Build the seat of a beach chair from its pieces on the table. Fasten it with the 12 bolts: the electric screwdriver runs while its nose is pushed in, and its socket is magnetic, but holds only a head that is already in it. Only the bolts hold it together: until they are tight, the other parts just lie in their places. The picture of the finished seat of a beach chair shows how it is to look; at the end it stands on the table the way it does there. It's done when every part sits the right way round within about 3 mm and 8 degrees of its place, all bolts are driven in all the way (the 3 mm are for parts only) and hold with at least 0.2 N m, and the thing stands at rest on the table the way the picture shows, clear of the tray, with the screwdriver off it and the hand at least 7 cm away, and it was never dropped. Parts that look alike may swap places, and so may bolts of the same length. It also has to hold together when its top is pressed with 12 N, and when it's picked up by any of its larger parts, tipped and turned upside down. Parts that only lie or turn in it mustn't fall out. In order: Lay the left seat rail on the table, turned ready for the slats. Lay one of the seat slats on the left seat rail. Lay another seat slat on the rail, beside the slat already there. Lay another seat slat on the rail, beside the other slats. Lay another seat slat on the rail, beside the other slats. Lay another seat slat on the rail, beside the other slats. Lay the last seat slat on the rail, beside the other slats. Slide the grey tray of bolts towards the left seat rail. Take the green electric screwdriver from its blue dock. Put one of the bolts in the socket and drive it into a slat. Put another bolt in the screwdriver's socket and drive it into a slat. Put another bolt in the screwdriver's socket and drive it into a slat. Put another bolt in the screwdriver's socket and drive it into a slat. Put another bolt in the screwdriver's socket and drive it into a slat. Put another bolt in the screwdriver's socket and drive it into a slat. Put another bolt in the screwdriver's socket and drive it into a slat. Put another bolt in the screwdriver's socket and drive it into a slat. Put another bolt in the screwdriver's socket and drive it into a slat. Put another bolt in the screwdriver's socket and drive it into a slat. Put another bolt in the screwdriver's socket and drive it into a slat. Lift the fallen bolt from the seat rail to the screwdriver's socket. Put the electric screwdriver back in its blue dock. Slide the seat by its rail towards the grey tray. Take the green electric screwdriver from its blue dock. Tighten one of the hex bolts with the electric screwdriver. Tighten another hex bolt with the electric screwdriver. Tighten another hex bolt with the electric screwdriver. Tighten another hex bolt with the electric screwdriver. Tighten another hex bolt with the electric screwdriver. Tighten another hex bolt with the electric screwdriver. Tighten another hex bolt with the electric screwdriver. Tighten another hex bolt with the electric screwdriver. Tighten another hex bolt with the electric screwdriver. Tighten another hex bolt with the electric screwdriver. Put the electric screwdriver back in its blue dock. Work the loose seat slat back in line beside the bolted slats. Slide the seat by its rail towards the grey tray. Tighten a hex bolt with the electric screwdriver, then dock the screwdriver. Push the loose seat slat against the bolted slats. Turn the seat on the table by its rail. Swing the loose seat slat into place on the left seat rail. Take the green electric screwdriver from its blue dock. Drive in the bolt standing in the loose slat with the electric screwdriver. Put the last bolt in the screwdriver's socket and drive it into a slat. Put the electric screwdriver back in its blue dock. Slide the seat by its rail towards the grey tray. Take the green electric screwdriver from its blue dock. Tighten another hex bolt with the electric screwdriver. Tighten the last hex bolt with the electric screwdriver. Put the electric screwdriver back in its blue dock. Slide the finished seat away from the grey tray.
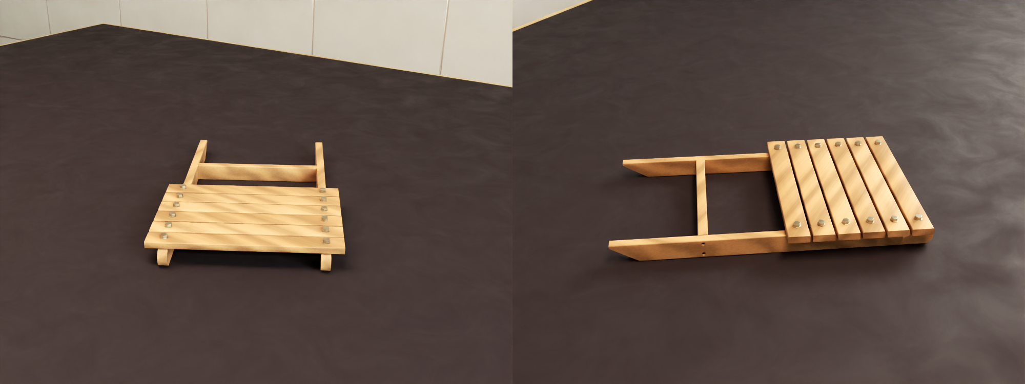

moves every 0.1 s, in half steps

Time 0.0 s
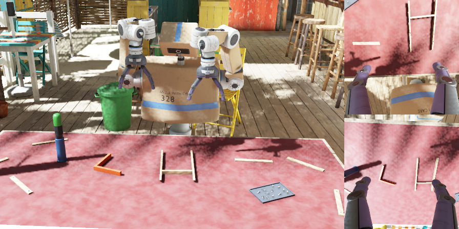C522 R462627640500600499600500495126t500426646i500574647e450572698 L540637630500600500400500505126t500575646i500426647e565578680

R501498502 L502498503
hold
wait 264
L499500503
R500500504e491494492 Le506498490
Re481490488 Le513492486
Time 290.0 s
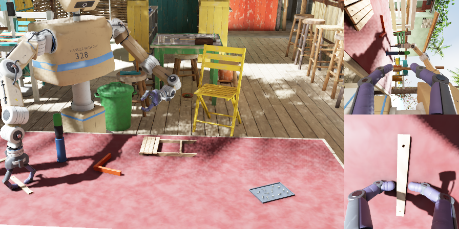C522 R349711569500600500569500572022t500480630i500519630e335604610 L463672707445500417500400499035t500526646i500474647e468641795

Rt500504500i500496500
Rt500503500i500495500
R498498504t500503500i500495500
hold
Rt500499499i500498499
Rt500504497i500491495
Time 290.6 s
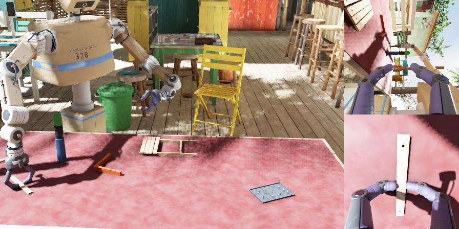C522 R349711569500600500569500572015t500483630i500515630e334604610 L463672707445500417500400499035t500526646i500474647e468641795

Rt500509494i500484490
Rt500511494i500483490
Rt500512494i500482490
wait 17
Ri500481489
hold
hold
R499498503
Rt500512493
R499482503 L491496492
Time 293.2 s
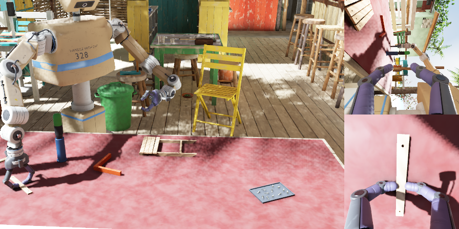C522 R349711569500600500569500572013t500484629i500514630e335604610 L463672707445500417500400499035t500526646i500474647e468641795

R501458502 L479496475
R510434506 L466496457
R524416514 L455496443
R543416522 L449496432
R563428528502498499500 L451496431
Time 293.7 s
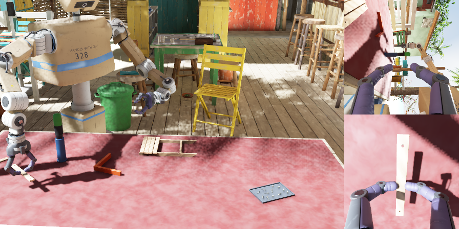C522 R354695571500600499569501572012t500484629i500513630e328594609 L454672694445500417500400500036t500526646i500474647e461646788

R575444533i500482488 L458496439
R582458538501496502500 L464498449
R584470541501496502500 L472498460
R585478543500496500500 L480496473
R586480545500496500500 L487496485
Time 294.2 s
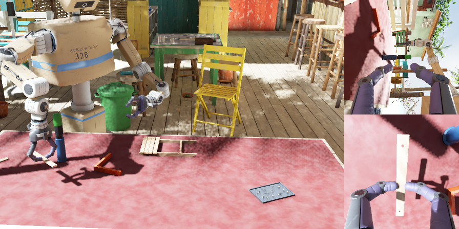C522 R375686579500600499567501574012t500484629i500513630e336591608 L446672681445500417500400500036t500526646i500474647e456647778

R589482546502496499500
R585482548502496499500
R582484550500494500500
R577482557500494500500
R569484564502494499500
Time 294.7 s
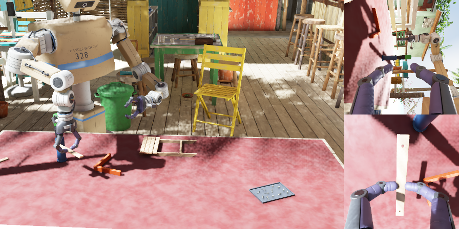C522 R397682592500600499563501577012t500484629i500513630e351590608 L445672680445500417500400499036t500526646i500474647e456647778

R567484572502494499500e557488511
R562486575500496500500
R553484580500496500500
R548484588500494500500e551484517
R540484593 Le502494492
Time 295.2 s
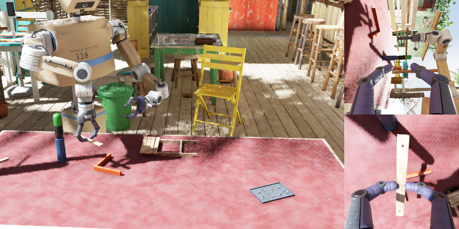C522 R413679611500600499560501580012t500484630i500513630e364587612 L445672680445501417500400499036t500526646i500474647e455649778

R529486594500496500500
R526486596502496499500e547484521
R525486599502496499500e552478526 Le504496495
R524482597502496499500
R518486596501496502500
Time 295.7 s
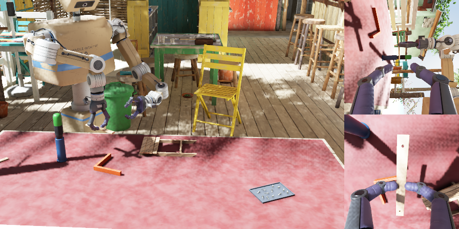C522 R420676636500600499557501582012t500485630i500513630e376583617 L445672680445501417500400499036t500526646i500474647e455648777

R523480595502496499500e557482539
R520488595 Le502496496
R520488590500498500500e557486546 L491496492
R515492582 L482498476e493510483
R515488563 L475490464
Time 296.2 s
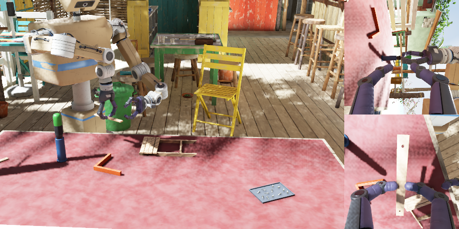C522 R426672659501600499555501583012t500485629i500513630e390579628 L444672678445500417500400500036t500526646i500474647e455647775

R508496546 L468498461
R505494529 L472496463
L477498472
L485496486
hold
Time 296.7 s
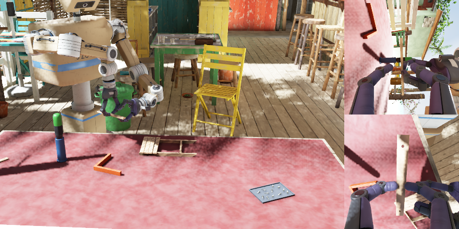C522 R428672665501600499555500583012t500485630i500513630e394580632 L438672669445500417500400500036t500526646i500474647e452646769

Ri500481487
L499498503
hold
hold
hold
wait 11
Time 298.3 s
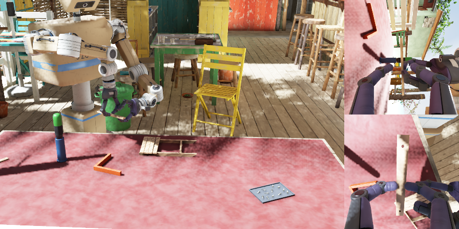C522 R428672665501600499555500583012t500485630i500513630e394580632 L438672669445500417500400499036t500526646i500474647e452647769

L493496495
L484496479
Rt500512494 L476494470
L476494470
L480496477
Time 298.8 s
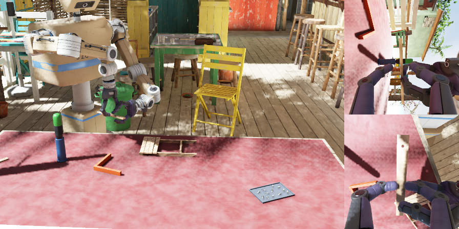C522 R428672665501600499555500583012t500485630i500513630e394580632 L434672663445500417500400500036t500526646i500474647e451645764

hold
hold
hold
Lt500495500i500505500
hold
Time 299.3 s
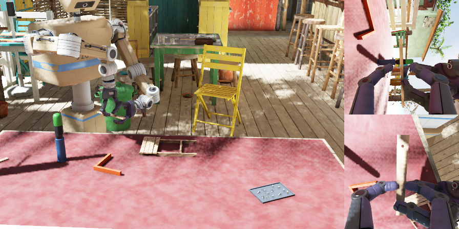C522 R428672665501600499555500583012t500485630i500513630e394580632 L433672662445500417500400500032t500524646i500476647e450644763

Lt500495500i500505500
Rt500512493 Lt500495500i500505500
Lt500495499i500507498
Lt500487495i500519493
Lt500481492i500528487
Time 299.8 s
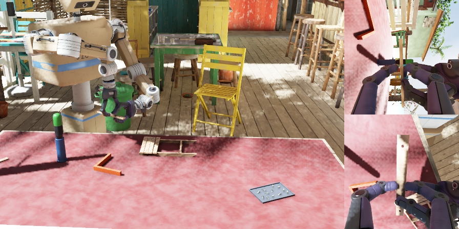C522 R428672665501600499555500583012t500485630i500513630e394580632 L433672662445500417500400499006t500512643i500490643e450644763

Lt500486495i500519492
Li500514494
Lt500484492i500523487
hold
Lt500483491i500525486
Lt500483492
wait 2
Rt500509495i500485491
Rt500503498i500495497
R498500501t500499500i500501500
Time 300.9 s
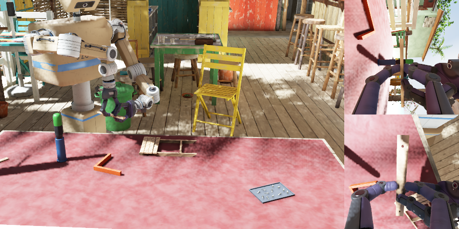C522 R428672665501600499555500583012t500485630i500513630e394580632 L433672662445500417500400499000t500509644i500492643e450644763

Rt500497500i500503500
Rt500494500i500506500
Rt500492500i500509500
Rt500495500i500507500
Rt500499500i500503500
